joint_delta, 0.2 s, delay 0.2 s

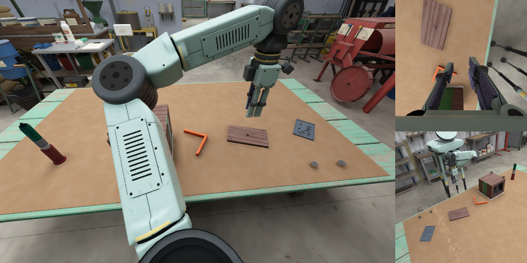R joints -24 118 72 93 60 104 13, 633 -231 275, 0 0 -100, -100 0 0, 33. Torso joints 578. Base. Head -6 43. Camera 238 -9 554, 73 -8 -68, -11 -99 0

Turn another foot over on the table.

R501500500500500500500500 B499435501
